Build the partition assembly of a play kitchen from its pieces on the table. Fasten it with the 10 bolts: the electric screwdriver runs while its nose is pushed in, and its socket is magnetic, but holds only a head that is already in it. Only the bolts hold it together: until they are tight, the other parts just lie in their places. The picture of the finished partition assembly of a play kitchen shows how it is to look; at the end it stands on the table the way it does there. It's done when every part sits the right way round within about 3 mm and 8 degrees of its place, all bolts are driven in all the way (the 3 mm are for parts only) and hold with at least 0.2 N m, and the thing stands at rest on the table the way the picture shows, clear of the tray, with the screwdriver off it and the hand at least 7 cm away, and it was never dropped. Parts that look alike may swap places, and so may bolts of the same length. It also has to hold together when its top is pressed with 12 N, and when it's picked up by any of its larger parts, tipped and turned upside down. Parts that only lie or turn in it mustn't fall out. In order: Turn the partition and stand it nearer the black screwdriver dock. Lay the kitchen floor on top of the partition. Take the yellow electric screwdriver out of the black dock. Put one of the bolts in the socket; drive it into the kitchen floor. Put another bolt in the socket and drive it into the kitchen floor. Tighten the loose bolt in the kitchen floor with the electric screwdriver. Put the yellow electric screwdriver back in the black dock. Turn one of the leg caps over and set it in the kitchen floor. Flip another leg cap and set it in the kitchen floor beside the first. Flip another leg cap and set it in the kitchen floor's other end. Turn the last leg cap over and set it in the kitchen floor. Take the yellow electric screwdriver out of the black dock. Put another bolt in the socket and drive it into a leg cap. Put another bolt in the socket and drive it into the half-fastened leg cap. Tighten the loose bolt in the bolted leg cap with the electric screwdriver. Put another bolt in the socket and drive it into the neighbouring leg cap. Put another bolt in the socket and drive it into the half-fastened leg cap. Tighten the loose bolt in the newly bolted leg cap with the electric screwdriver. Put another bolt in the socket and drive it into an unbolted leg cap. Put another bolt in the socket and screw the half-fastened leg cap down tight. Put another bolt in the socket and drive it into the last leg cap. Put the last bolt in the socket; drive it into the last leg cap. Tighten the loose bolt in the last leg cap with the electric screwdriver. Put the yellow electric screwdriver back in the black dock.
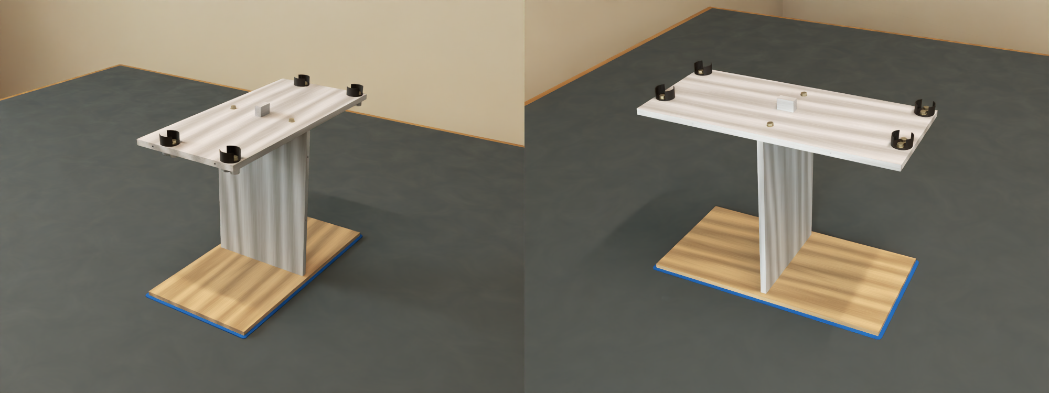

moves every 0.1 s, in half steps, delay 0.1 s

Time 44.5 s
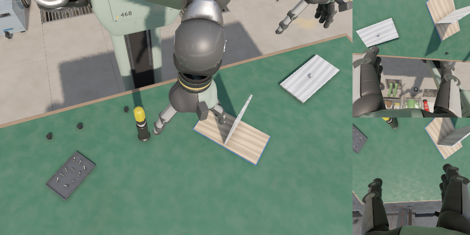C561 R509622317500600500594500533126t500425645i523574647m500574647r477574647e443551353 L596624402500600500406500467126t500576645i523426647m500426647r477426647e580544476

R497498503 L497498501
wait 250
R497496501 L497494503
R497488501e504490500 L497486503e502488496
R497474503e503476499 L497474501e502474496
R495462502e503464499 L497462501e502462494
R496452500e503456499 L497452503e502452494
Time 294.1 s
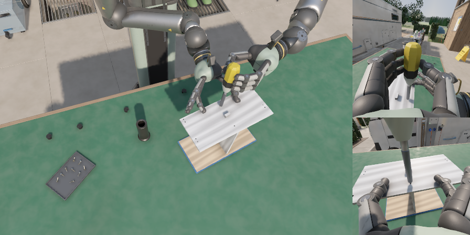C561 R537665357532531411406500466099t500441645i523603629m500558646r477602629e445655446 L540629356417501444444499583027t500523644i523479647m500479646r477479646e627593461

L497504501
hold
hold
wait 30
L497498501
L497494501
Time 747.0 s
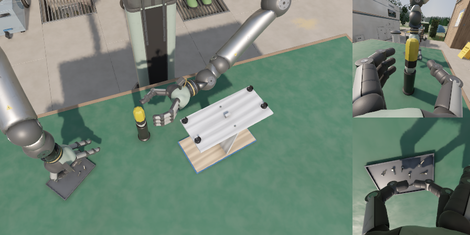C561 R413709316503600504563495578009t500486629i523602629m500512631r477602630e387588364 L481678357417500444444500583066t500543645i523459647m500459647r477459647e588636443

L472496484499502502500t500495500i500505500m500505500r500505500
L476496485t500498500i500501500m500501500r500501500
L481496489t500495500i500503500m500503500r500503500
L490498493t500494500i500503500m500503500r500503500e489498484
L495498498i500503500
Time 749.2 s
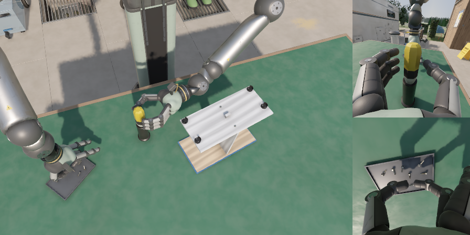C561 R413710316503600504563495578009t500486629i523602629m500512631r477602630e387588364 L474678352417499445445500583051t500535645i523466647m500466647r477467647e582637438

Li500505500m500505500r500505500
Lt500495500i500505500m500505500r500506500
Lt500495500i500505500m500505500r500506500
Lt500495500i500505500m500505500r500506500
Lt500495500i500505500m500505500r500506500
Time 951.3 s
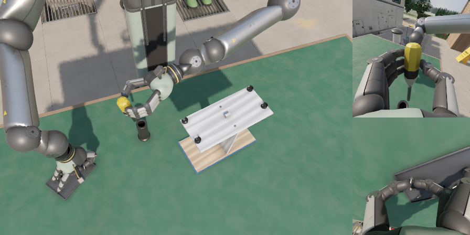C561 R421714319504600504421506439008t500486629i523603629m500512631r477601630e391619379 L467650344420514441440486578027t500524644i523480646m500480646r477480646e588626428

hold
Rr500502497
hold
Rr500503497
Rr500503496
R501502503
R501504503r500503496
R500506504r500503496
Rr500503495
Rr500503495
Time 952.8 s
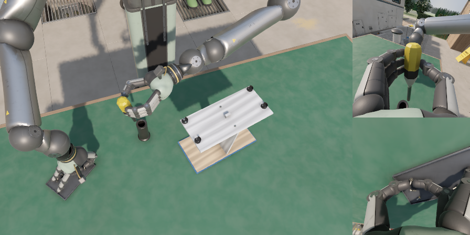C561 R421715318503600503421504439001t500490629i523603628m500508631r477603629e391619379 L467650344420514441440486578027t500524644i523480646m500480646r477480646e588626428

Rt500504500
R500506504t500501499m500497498r500500501
Rt500503497i500496504m500494496r500498502
Rt500504496i500494505m500491494r500494505
Rm500492495r500494505
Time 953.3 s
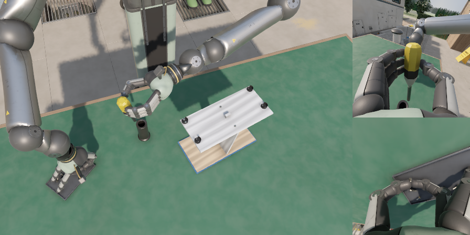C561 R421715318503600503421504439000t500491629i523604628m500506631r477603629e391619379 L467650344420514441440486579027t500524644i523480646m500480646r477480646e588626428

Lr500514495
Rt500504498i500494505m500494497r500494505
hold
Rt500503498e517514501
Ri500494505r500494505
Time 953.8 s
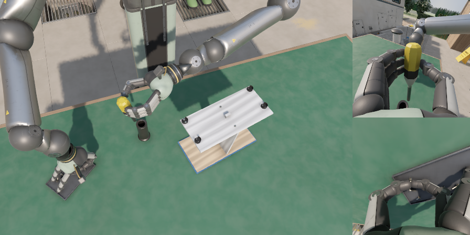C561 R421715318503600502421503439000t500492629i523602629m500505630r477602630e391619380 L467650344420514441440486579027t500524644i523480646m500480646r477480646e588626428

R501508507t500504498i500494505r500494505
hold
Lr500514496
hold
R501504507
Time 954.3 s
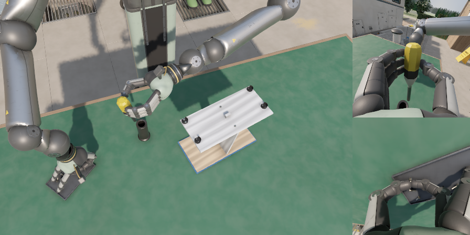C561 R421715318502600502421503439000t500492629i523602630m500505630r477602630e392621381 L467650344420514441440486578027t500524644i523480646m500480646r477480647e588626428

R501502507 Lr500515495
R501500507
R502496505
R504490506i500494505r500494505
R504480506i500494505r500494505
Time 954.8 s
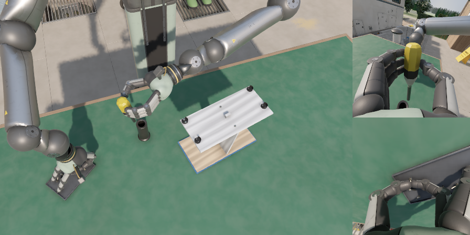C561 R421714318503600503421504438000t500492629i523600631m500505631r477600631e391621381 L467650344420514441440486578027t500524644i523480646m500480646r477480647e588626428

R502468505i500494505r500494505
R499466502i500494505m500493496r500494505
R501480503t500504497i500493505r500493505
hold
R501498503
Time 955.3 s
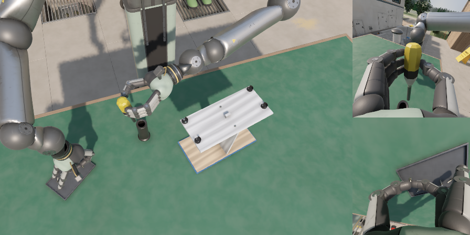C561 R421709318505600504421506438000t500492629i523592638m500505631r477592638e390619380 L467650344420514441440486578027t500524644i523480646m500480646r477480647e588626428

Ri500497502r500497502
Ri500496502
Rr500498501
hold
Ri500497502
Ri500496502r500498501
Rr500497502
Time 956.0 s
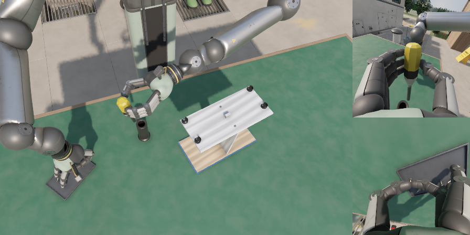C561 R421709318505600504421506438000t500492629i523585642m500505631r477586641e390619380 L467650344420514441440486578027t500524644i523480646m500480646r477480647e588626428

Ri500499500r500497502
Ri500498500
Ri500498501r500499500
Ri500497501r500501499
Rr500500499
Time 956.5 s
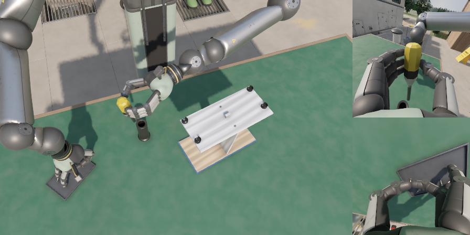C561 R421709318505600504421506438000t500492629i523580644m500505631r477583643e390619380 L467650344420514441440486578027t500524644i523480646m500480646r477480647e588626428

Rr500498501
Rr500496502
Rr500496502
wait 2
Rr500498501
hold
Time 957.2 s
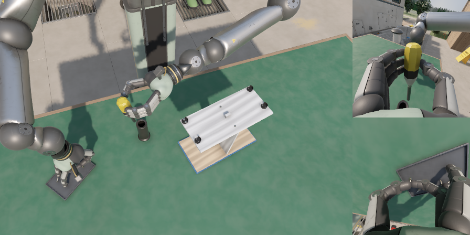C561 R421709318505600504421506438000t500492629i523578645m500505631r477579645e390619380 L467650344420514441440486578027t500524644i523480646m500480646r477480647e588626428

hold
hold
hold
hold
hold
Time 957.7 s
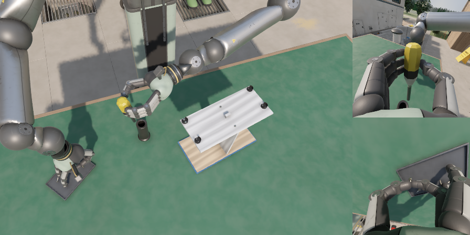C561 R421709318505600504421506438000t500492629i523578645m500505631r477578645e390619380 L467650344420514441440486578027t500524644i523480646m500480646r477480647e588626428

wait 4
R503496503499498497500
R507492503497496492500
R514484504496492485500
R521478507492486474500
R528474510487480466500
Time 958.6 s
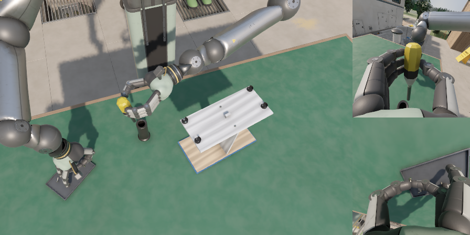C561 R423707319513599502425511434000t500492629i523578645m500505631r477578645e388619382 L467650344420514441440486578027t500524644i523480646m500480646r477480647e588626428

R535470515483476458500
R540470518483474453500
R542472523480474450500
R544478528479474447500
R544482534479478449500
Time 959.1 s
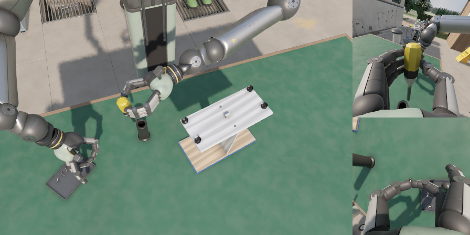C561 R435699324556582495454526415000t500492629i523578645m500505630r477578645e376620395 L467650344420514441440486579027t500524644i523480646m500480646r477480647e588626428

R545486542479480449500
R543490547477482448500
R544492550474486449500
R544494554474490449500
R544492559472492449500
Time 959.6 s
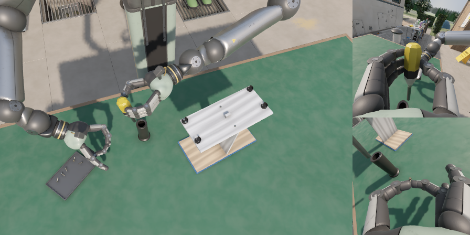C561 R448696336589545491480520404000t500492629i523578645m500505630r477578645e376627407 L467650344420514441440486579027t500524644i523480646m500480646r477480647e588626428

R544492565470496448500
R545494566473500451500
R545494557476502459500
R544494543481502470500
R538496528487502479500
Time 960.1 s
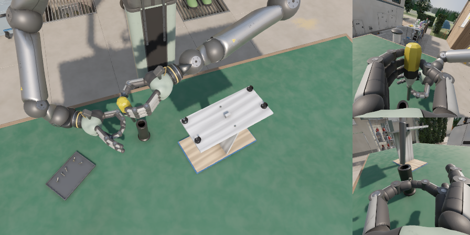C561 R459694350599506486486504401000t500492628i523578645m500505630r477578645e381634415 L467650344420514441440486578027t500524644i523480646m500480646r477480647e588626428

R533498514492500488500
R522498505
R514498502
hold
hold
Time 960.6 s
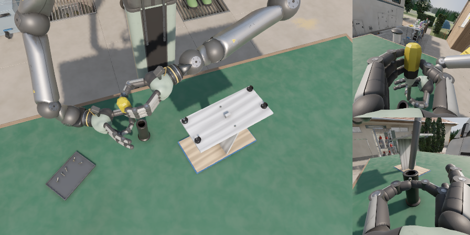C561 R465694352599498486486500401000t500492628i523578645m500505630r477578645e385638415 L467650344420514441440486578027t500524644i523480646m500480646r477480647e588626428

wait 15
R503498503
R507496503
R512496503
R512496503
R508498501
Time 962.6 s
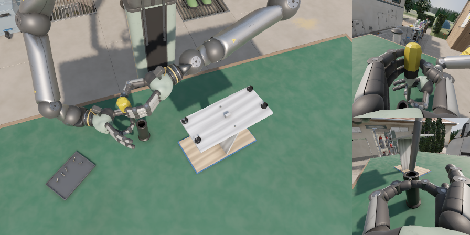C561 R466694352599498486486500401000t500492628i523578645m500505630r477578645e386638416 L467650344420514441440486578027t500524644i523480646m500480646r477480647e588626428

hold
hold
hold
hold
R503498503
Rm500493495
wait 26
Rm500492495
hold
Rt500503498
L502506505
L501516507
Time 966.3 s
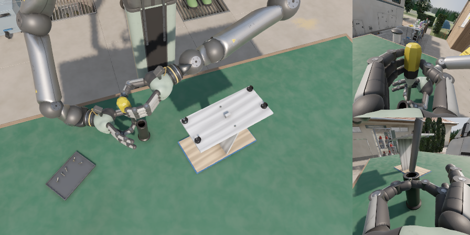C561 R467694352599498486486500401000t500492628i523578645m500505630r477578645e386638416 L467650344420514441440486578027t500524644i523480646m500480646r477480647e588626428

L499516506
L501510503
hold
L503502503
hold
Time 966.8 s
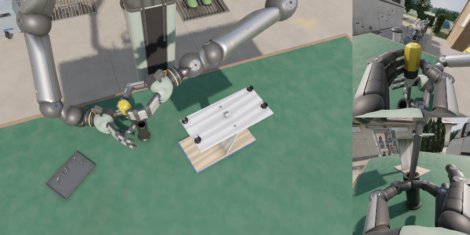C561 R467694352599498486486500401000t500492628i523578645m500505630r477578645e386638416 L467654345420514441440486579027t500524644i523480646m500480646r477480647e587628429

L502498505
L501498507
L503498508
L503498508
L503498508
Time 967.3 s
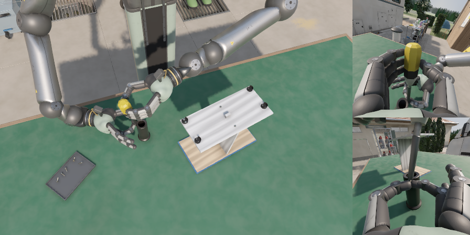C561 R467694352599498486486500401000t500492628i523578645m500505630r477578645e386638416 L467654345420514441440486579027t500524644i523480646m500480646r477480647e587628429

L504498517492500503500e504504506
L505498528481500505500
L508500536474500504500
L509502534474500504500
L507506523481500503500
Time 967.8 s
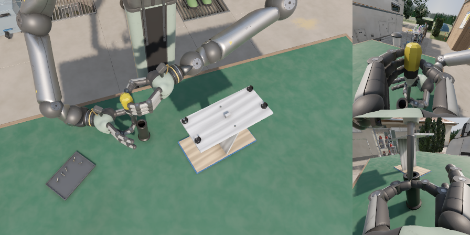C561 R467694352599498486486500401000t500492628i523578645m500505630r477578645e386639416 L468654350420505440440494580027t500524644i523480646m500480646r477480647e588630433

L505510509
L504510502
L504508502
Lt500475490
hold
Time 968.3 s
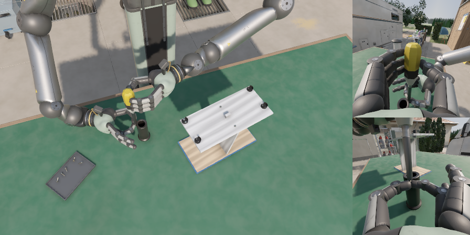C561 R467694352599498486486500401000t500492628i523578645m500505630r477578645e386639416 L469655353420499440440500580027t500524645i523480646m500480646r477480647e588632436

L501502503
L499498502
L499498502
hold
hold
hold
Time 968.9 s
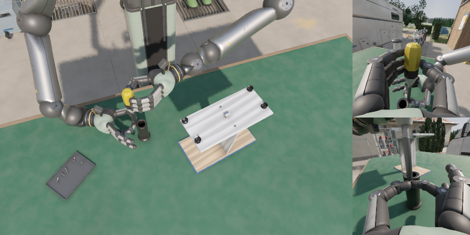C561 R467694352599498486486500401000t500492628i523578645m500505630r477578645e386639416 L468654353420499440440500580027t500524645i523480646m500480646r477480647e587632436

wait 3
Rt500503499m500494496
Rt500502499
Ri500501500m500495497r500501499
Ri500502499m500496497r500502498
Rt500501500i500504498r500504498
Ri500504498m500496498r500505498
Ri500505498r500505498
Ri500505498m500497498r500504498
Ri500504498r500504498
hold
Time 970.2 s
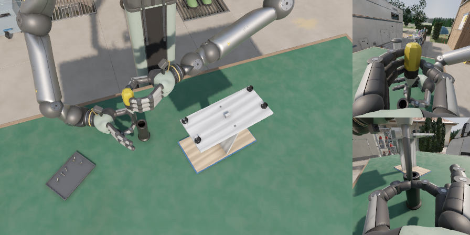C561 R467694352599498486486500401000t500491628i523586642m500505630r477585642e386639416 L468654353420499440440500580027t500524645i523480646m500480646r477480647e588632436

Ri500502499r500503498 L501498503
Ri500502499 L501496503
L501492503
L499486502
L499478502
Ri500501499 L501472503
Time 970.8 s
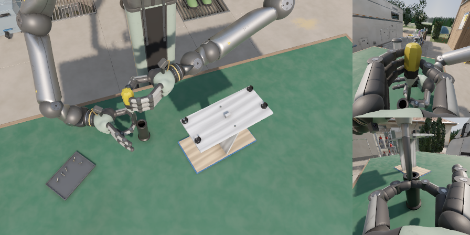C561 R467694352599498486486500401000t500491629i523588640m500505630r477588640e386639416 L468653353420500440440500580027t500524645i523480646m500480646r477480647e588632436

Rr500501500 L503472503e508486491
Rt500502499m500498499 L501476503
hold
L501494503
Rr500501499
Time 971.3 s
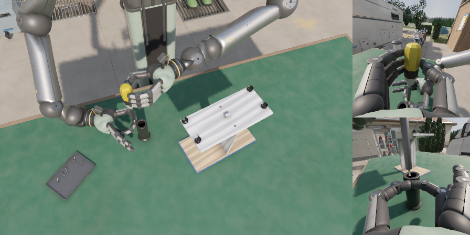C561 R467694352599498486486500401000t500492628i523589639m500504629r477589640e386639416 L468648353420499440440500580027t500524645i523480646m500480646r477480647e589630434

hold
hold
Rr500499500
hold
hold
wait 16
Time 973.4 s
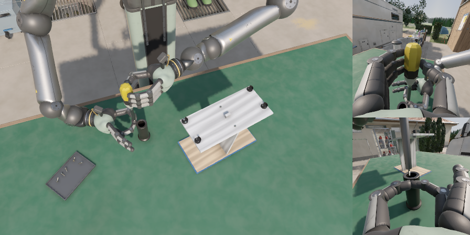C561 R467694352599498486486500401000t500492628i523589639m500504629r477588639e386639416 L468648353420499440440500580027t500524645i523480646m500480646r477480647e589630435

hold
hold
hold
hold
hold
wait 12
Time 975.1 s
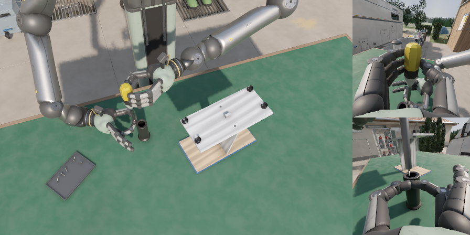C561 R467694352599498486486500401000t500492628i523589639m500504629r477588639e386639416 L468648353420499440440500580027t500524645i523480646m500480646r477480647e589630435

hold
hold
hold
hold
hold
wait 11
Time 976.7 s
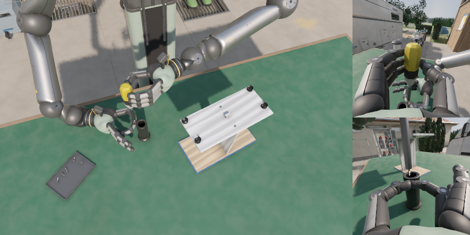C561 R467694352599498486486500401000t500492628i523589639m500504629r477588639e386639416 L468648353420499440440500580027t500524645i523480646m500480646r477480647e589630435

hold
hold
hold
hold
hold
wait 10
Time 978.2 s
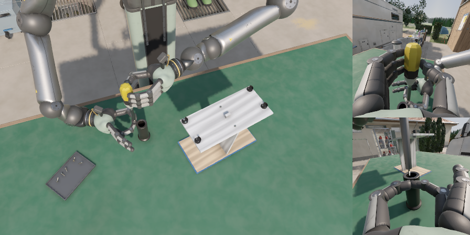C561 R467694352599498486486500401000t500492628i523589639m500504629r477588639e386639416 L468648353420499440440500580027t500524645i523480646m500480646r477480647e589630435

hold
hold
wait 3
R499498502 L504496502
R494498504 L512492497
R490494502 L525484489500502500500
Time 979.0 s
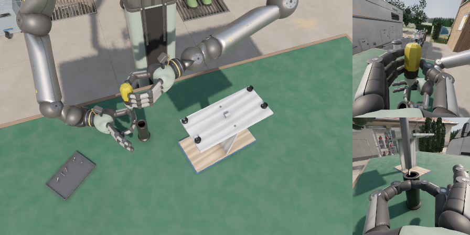C561 R467694352599498486486500401000t500492628i523589639m500504629r477588639e386639416 L468648353420499440440500580027t500524645i523480646m500480646r477480647e589630435

R492486499498496505500 L541474481i500513496
R501474494497492512500 L558464473500502500500
R518458484496488518500 L572458466500502500500
R537448475494486524500 L580456463500502500500
R556440468491482531500 L582454462500502500500e545450498
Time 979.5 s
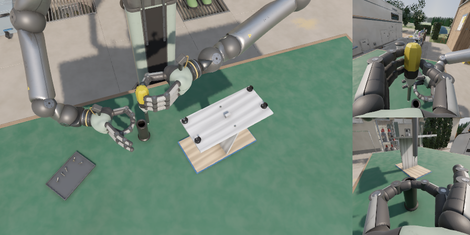C561 R469686348599511494494496400000t500492628i523589639m500504629r477588639e382635414 L485639344419500441441500581027t500524644i523480646m500480646r477480647e600621435

R570438465489480535500 L580454461500502500500
R578440462488480538500 L579456458
R580444463489480539500 L582458457499502502500
R577450464489480539500 L581458459
R573460468488482536500 L579464460e521464496
